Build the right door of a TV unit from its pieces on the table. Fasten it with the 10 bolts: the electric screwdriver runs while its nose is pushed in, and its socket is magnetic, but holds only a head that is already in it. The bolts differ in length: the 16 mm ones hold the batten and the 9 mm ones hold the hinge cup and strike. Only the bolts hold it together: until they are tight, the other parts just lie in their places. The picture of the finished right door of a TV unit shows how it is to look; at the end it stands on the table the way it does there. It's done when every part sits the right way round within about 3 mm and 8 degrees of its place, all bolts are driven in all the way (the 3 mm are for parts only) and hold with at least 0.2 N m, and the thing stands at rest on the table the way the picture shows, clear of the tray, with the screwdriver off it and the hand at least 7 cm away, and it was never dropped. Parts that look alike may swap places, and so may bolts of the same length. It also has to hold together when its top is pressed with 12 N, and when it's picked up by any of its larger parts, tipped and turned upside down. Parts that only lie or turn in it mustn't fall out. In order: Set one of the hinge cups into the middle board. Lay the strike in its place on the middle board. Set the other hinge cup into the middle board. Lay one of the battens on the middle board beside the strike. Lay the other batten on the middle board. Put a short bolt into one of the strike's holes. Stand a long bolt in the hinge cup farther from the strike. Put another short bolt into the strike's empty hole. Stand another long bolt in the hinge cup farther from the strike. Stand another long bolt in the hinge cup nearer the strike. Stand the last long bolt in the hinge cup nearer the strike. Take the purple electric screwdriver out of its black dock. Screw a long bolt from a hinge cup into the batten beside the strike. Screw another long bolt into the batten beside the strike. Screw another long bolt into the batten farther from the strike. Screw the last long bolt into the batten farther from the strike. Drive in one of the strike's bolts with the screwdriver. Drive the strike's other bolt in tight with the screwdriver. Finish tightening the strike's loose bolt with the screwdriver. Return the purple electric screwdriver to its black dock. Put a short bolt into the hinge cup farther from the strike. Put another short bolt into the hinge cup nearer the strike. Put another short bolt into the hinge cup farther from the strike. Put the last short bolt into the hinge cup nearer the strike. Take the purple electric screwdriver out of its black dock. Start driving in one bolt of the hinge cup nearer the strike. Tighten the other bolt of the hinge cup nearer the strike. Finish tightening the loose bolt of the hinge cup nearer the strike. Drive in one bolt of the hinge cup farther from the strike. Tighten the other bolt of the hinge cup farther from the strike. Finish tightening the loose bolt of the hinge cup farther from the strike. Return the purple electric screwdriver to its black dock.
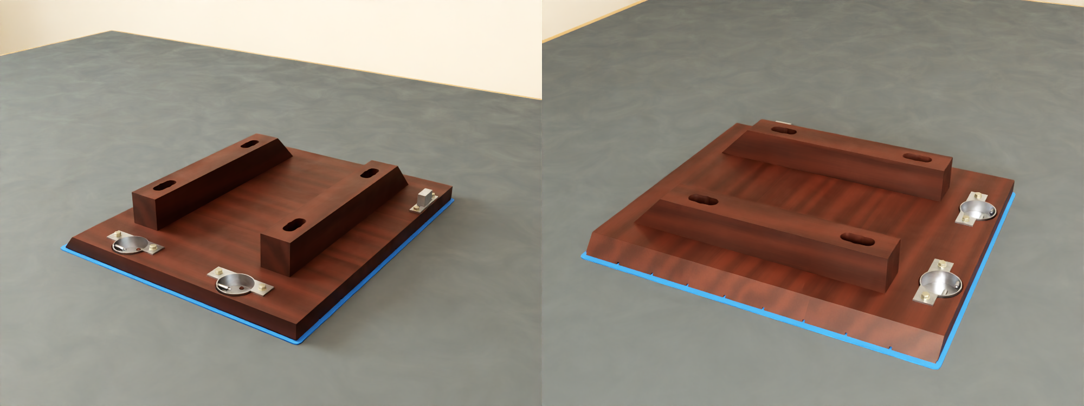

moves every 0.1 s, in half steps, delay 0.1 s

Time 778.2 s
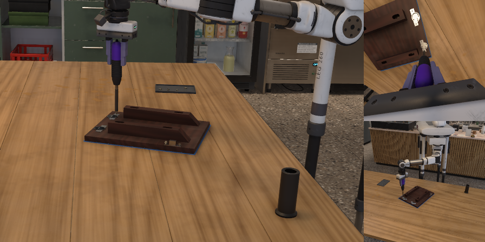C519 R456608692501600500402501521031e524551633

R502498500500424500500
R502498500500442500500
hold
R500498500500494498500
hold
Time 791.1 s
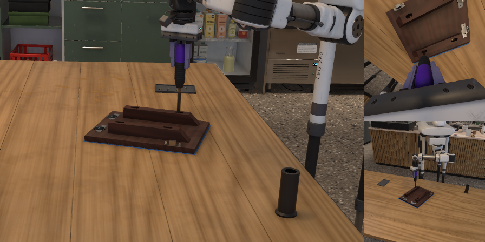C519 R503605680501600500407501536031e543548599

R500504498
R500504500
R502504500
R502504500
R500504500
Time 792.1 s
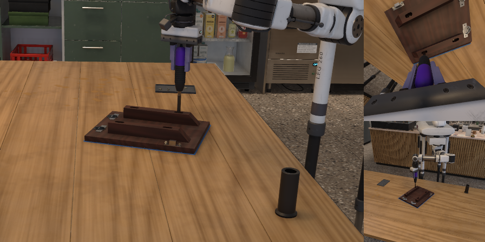C519 R503608680501600500407501536031e543549599

hold
hold
hold
hold
hold
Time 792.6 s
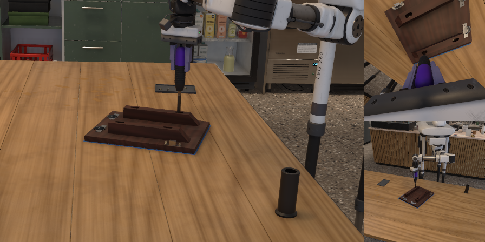C519 R503607680501600500407501536031e543549599

hold
hold
R500502500
R502508498
R502514498
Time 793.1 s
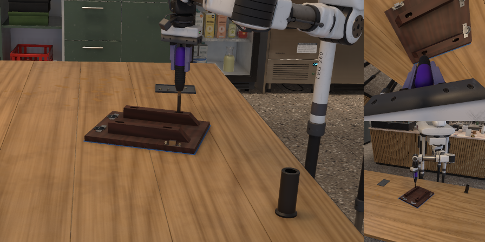C519 R503608680501600500407501536031e543549599

hold
R500510500
R500510500
R500512500
hold
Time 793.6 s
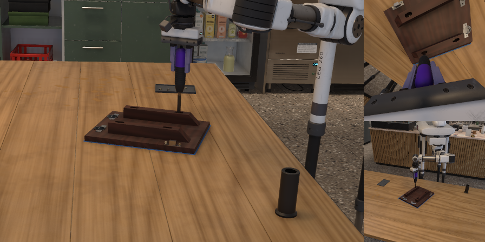C519 R503609680501600500407500536031e543550599

R500512498
hold
R500514498
hold
hold
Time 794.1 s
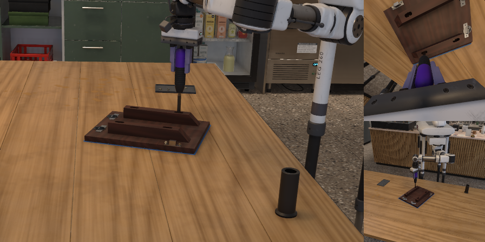C519 R503609680501600501407500536031e543550599

hold
hold
hold
hold
R502514500
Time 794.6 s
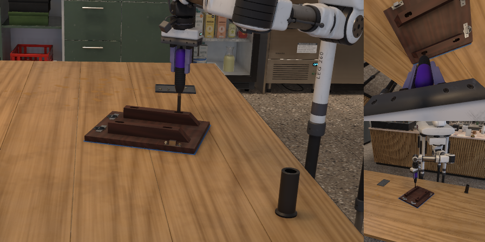C519 R503609680501600500407500536031e543550599

hold
hold
hold
hold
R500514498
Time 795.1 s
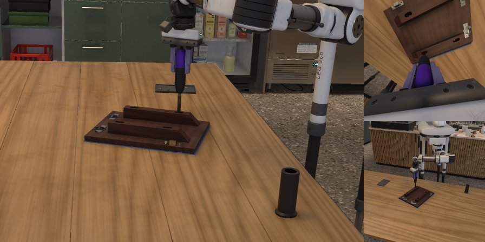C519 R503609680500600500407500536031e543550599

hold
hold
hold
hold
R500514500
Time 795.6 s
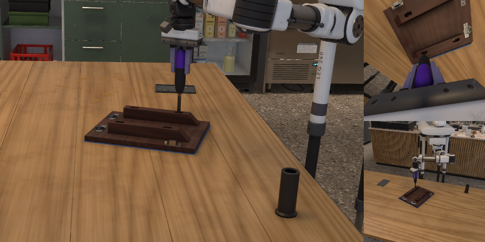C519 R503609680501600500407500536031e543550599

hold
hold
R500514498
hold
hold
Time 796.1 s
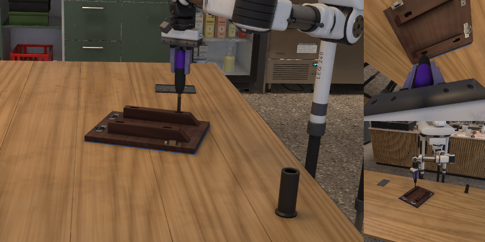C519 R503609680501600500407500536031e543550599

hold
R500514500
hold
hold
R500514498
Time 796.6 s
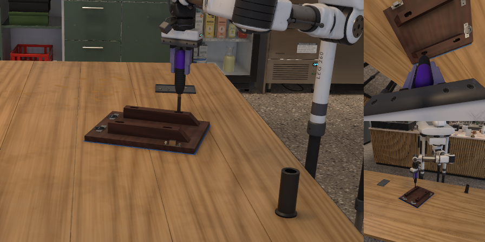C519 R503610680501600500407501536031e543551599

hold
hold
hold
R500514500
hold
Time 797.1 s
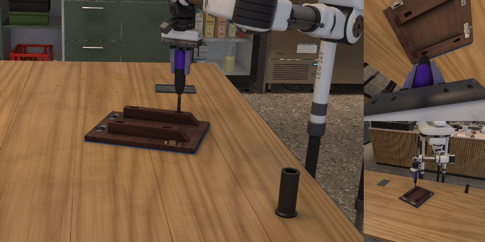C519 R503610680501600500407500536031e543551599

hold
R500514498
hold
hold
hold
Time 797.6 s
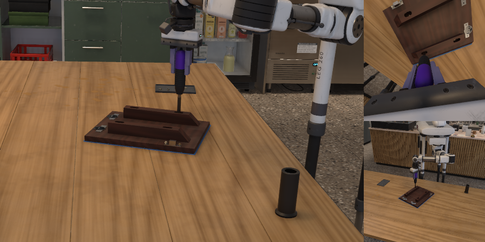C519 R503610680501600500407500536031e543551599

hold
hold
hold
hold
Re506452506
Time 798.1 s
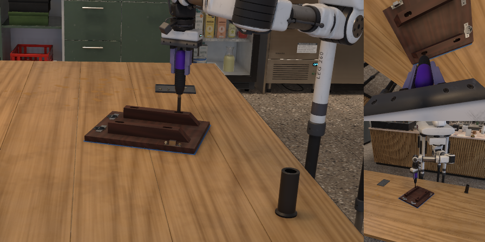C519 R503610680501600500407500536031e543551599

hold
hold
R500514500498500500500
hold
hold
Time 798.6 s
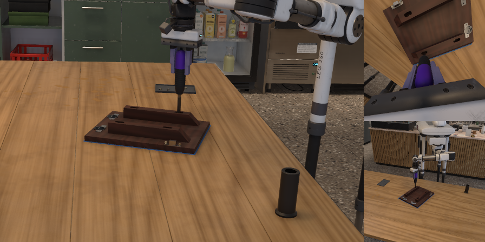C519 R503610680501600500407501536031e544544600

hold
hold
hold
hold
hold
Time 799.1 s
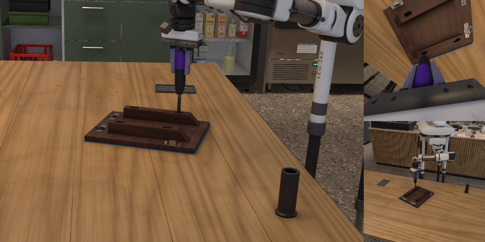C519 R503610680501600500407501536031e544544600

hold
hold
hold
hold
hold
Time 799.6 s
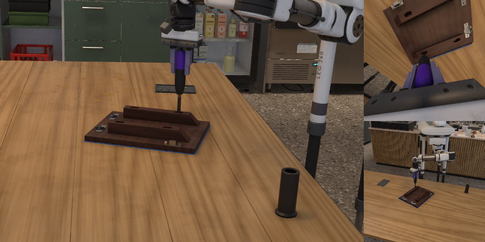C519 R503610680501600500407500536031e544544600

hold
hold
hold
hold
hold
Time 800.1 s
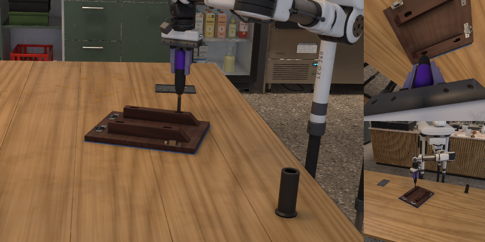C519 R503610680501600500407500536031e544544600

hold
hold
hold
hold
hold
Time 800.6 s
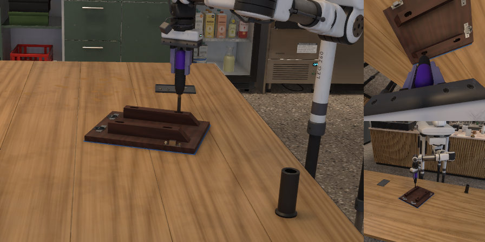C519 R503610680501600500407500536031e544544600

hold
hold
hold
hold
hold
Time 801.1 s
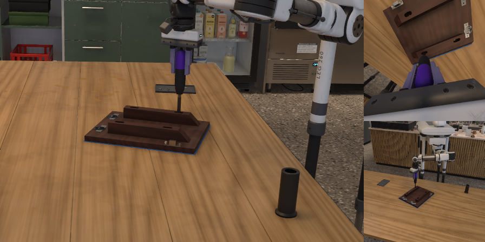C519 R503610680501600500407500536031e544544600

hold
R500514498
hold
hold
hold
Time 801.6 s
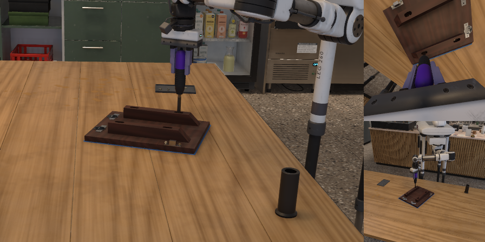C519 R503610680500600500407500536031e544544600

hold
hold
hold
hold
hold
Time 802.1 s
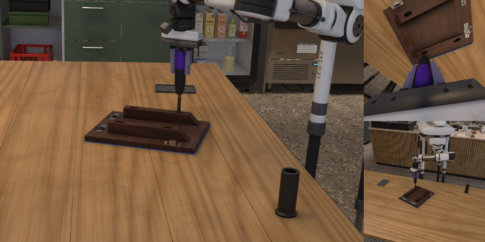C519 R503610680500600500407500536031e544544600

hold
hold
hold
hold
hold
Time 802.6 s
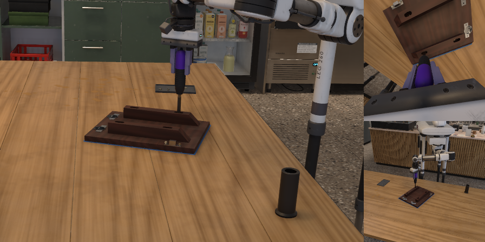C519 R503610680500600500407500536031e544544600

hold
hold
hold
hold
hold
